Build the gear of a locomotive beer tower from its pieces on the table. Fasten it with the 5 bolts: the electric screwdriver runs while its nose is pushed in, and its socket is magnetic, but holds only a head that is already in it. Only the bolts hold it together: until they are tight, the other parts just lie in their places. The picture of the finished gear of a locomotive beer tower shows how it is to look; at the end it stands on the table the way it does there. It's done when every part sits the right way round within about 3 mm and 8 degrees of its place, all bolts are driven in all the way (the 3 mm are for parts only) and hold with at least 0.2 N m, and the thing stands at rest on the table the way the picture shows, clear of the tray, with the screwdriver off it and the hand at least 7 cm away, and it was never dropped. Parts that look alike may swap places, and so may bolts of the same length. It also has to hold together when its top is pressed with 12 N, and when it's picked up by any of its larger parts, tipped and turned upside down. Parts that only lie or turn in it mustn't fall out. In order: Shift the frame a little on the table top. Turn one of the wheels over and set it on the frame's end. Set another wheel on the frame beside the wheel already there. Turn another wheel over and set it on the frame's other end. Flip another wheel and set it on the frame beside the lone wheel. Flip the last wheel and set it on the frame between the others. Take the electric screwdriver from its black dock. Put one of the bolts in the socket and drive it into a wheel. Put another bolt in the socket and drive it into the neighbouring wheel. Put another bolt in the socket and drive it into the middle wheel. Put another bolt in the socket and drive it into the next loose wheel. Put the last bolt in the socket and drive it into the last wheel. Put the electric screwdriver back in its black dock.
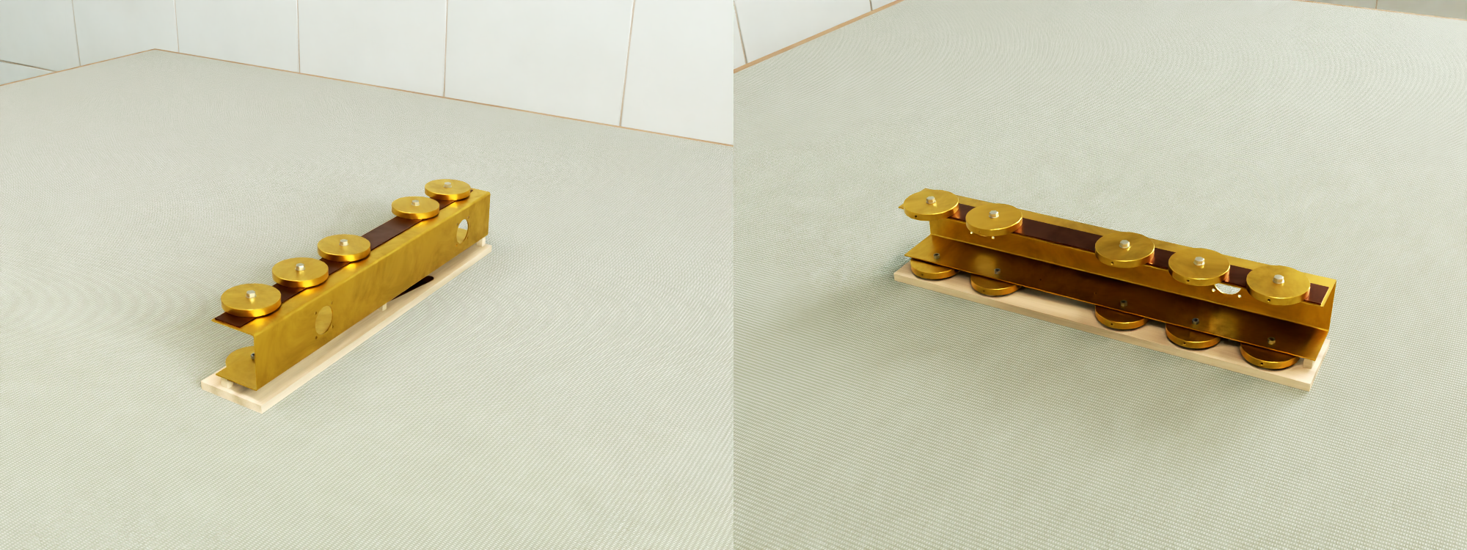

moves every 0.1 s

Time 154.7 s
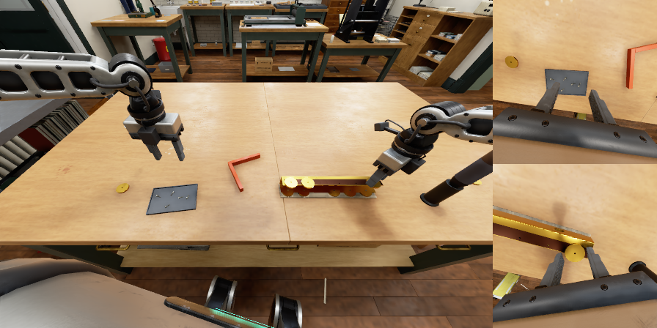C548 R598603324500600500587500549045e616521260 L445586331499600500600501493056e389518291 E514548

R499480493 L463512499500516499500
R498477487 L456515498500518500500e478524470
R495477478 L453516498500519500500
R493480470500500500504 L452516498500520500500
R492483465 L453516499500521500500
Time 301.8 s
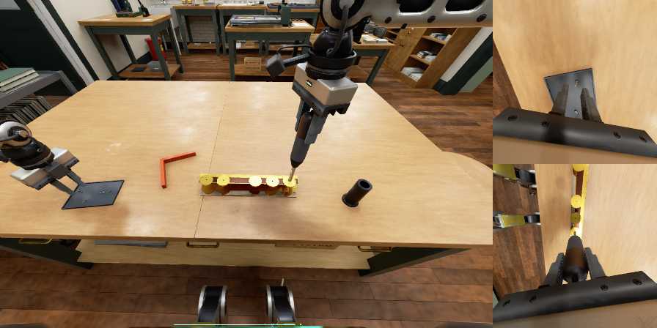C548 R533559324500600501474499597037e596501289 L365613324500600500532500595024e374529258 E500548

hold
hold
hold
hold
hold
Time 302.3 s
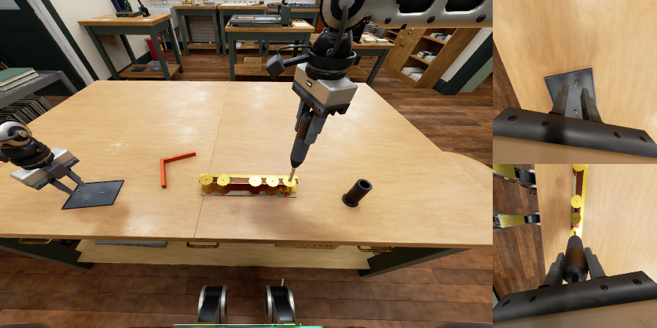C548 R533559324500600501474499597037e596501289 L365613324500600500532500595024e374529258 E500548

hold
hold
hold
hold
hold
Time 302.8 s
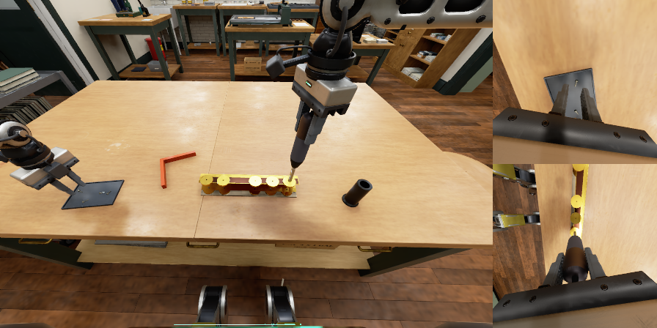C548 R533560324500600501474499597037e596501288 L365613324500600500532500595024e374529258 E500548

hold
hold
hold
hold
hold
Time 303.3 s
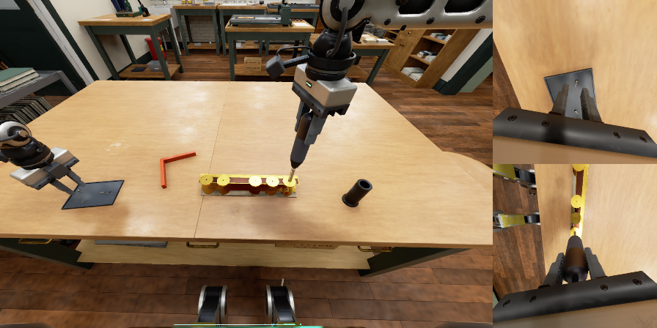C548 R533560324500600501474499597037e596501288 L365613324500600500532500595024e374529258 E500548

hold
hold
hold
hold
hold
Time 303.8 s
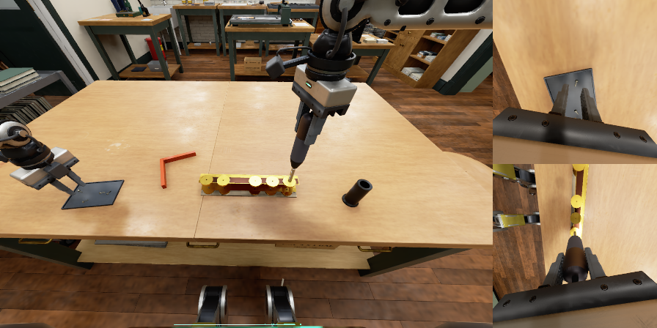C548 R533560324500600501474499597037e596501288 L365613324500600500532500595024e374529258 E500548

hold
hold
hold
hold
hold
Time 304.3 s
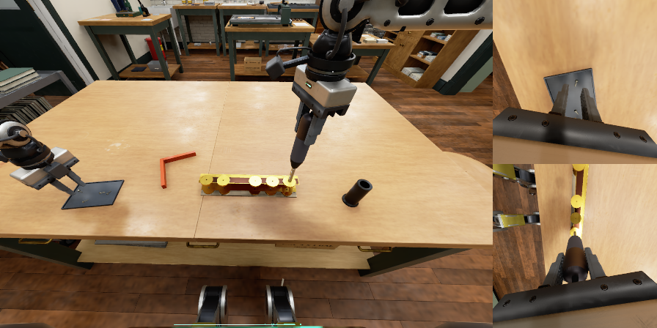C548 R533560324500600501474499597037e596501288 L365613324500600500532500595024e374529258 E500548

hold
hold
hold
L500500500500500500496
L500502500500501500500
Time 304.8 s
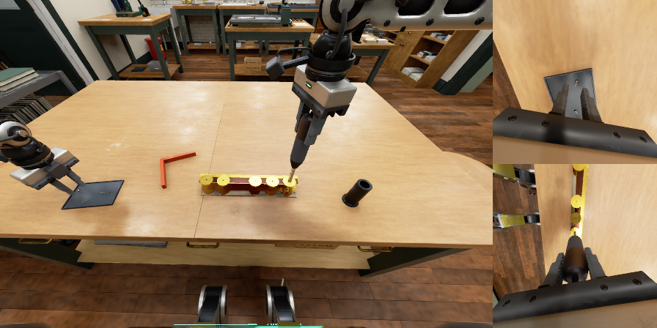C548 R533560324500600501474499597037e596501288 L365613324500600500532500595020e374529258 E500548

L500504501500502500491
L501506501500503500500
L501508500500504500500
L500509499
L499509500500502500500
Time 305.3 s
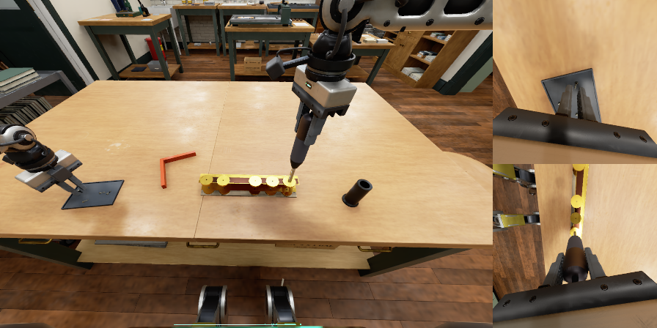C548 R533560324500600501474499597037e596501288 L365616324500600500536500593011e375530259 E500548

L500506501
L501503500500500500503
L500501500
hold
L500501500500500500496
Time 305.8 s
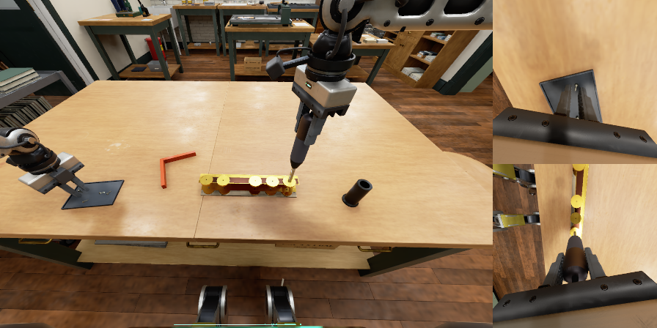C548 R533560324500600501474499597037e596501288 L365618324500600500537500593014e375530260 E500548

L500501501500500500492
hold
hold
L500501500500500500495
hold
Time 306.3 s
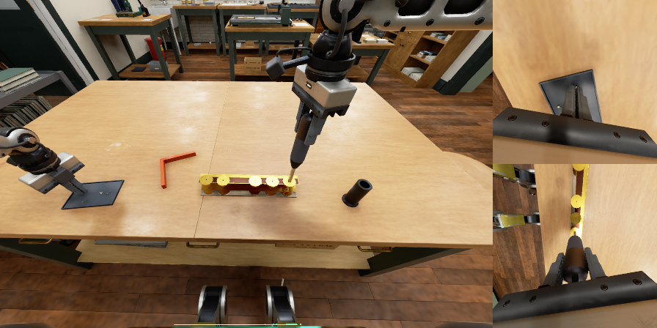C548 R533560324500600501474499597037e596501289 L365618324500600500537500593002e375530260 E500548

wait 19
R500503500
R500502500
R500500500
R500498500
R500498500500498500500
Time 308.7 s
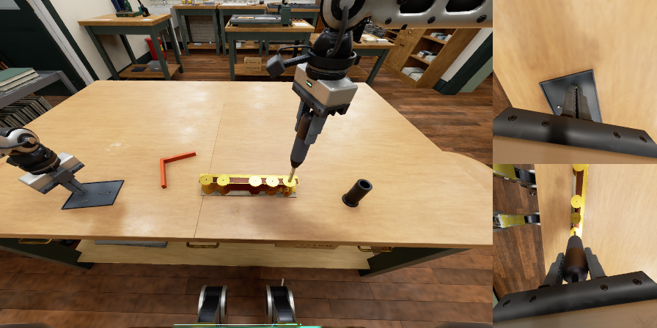C548 R533559324500600501474499597037e596501288 L365618324500600500537500593002e375530260 E500548

R500498500500496500500
R500497501500496500500
hold
R500496501500499500500
R500495500
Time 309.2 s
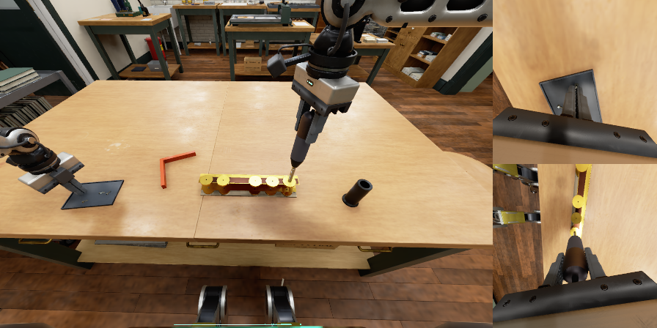C548 R533559324500600500469500595037e596501288 L365618323500600500537500593002e375530260 E500548

hold
hold
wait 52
L500500500
R499497500 L500496500
R499495500 L500490500
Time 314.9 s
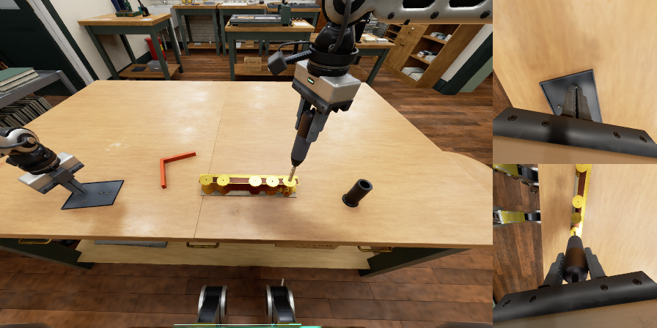C548 R533558324500600500469500595037e596501288 L365617323500600500537500593002e375530259 E500548

R500491500 L501482499500501500500
R500486500 L504477498500503499500
R497479499 L509476499500508496500
R491474497 L515478499501513492500
R482474495500501500500 L522485497502520489500
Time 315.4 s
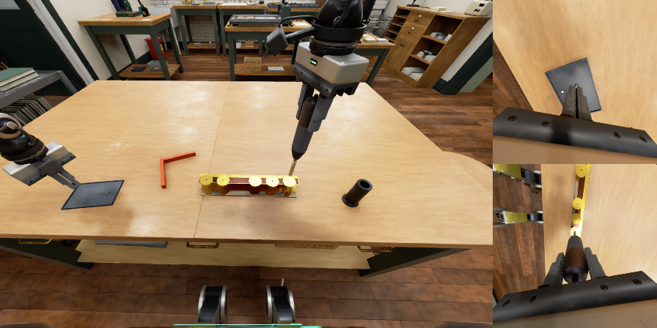C548 R531550323500600500469500595037e594498288 L369606323505600500547497588002e373528255 E500548

R473476493e479483503 L528490496504525486500
R465477491500501500500 L531492496505528485500
R459476490 L532492496507529484500
R457478490500502500500 L532493495509529484500
R458479490 L533493495511528484500
